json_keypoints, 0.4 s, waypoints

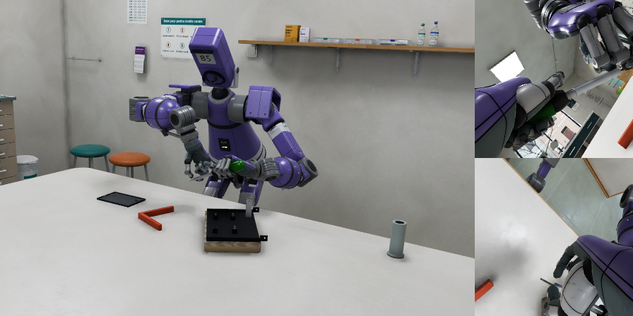R 574 94 872, 56 17 -81, -79 40 -47, 6, tips 18 33 106, 19 64 107, 7 44 69, -10 42 61. L 640 194 902, 83 -31 -46, -26 52 -81, 0, tips 66 -95 79, 21 -31 72, 5 -28 60, -10 -25 54. Base. Camera 2004 725 1324, -92 -31 -23, -33 94 4
{"right": {"points": [506.3, 73.4, 968.5, 584.4, 88.4, 877.7, 563.6, 98.9, 865.4], "thumb": [18.3, 32.8, 106.1], "index": [18.8, 63.7, 107.4], "middle": [6.8, 44.5, 68.7], "ring": [-9.9, 41.5, 60.9]}, "left": {"points": [541.0, 231.4, 958.1, 637.7, 199.0, 894.2, 642.9, 188.5, 910.4], "thumb": [65.6, -95.3, 78.8], "index": [21.1, -30.7, 72.2], "middle": [4.9, -27.7, 60.3], "ring": [-10.4, -25.2, 54.2]}, "base": [0.0, 0.0, 0.000]}

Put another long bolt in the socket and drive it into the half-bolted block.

{"right": {"points": [504.0, 70.4, 970.5, 582.1, 85.4, 879.6, 561.5, 95.8, 867.4], "thumb": [17.4, 32.0, 106.1], "index": [18.1, 62.7, 107.4], "middle": [6.2, 43.9, 73.2], "ring": [-9.9, 40.5, 65.5]}, "left": {"points": [540.9, 231.8, 959.0, 637.6, 199.6, 894.8, 642.8, 189.2, 911.0], "thumb": [64.7, -95.5, 79.8], "index": [21.7, -31.1, 66.1], "middle": [5.1, -31.6, 58.7], "ring": [-11.4, -28.9, 50.5]}}
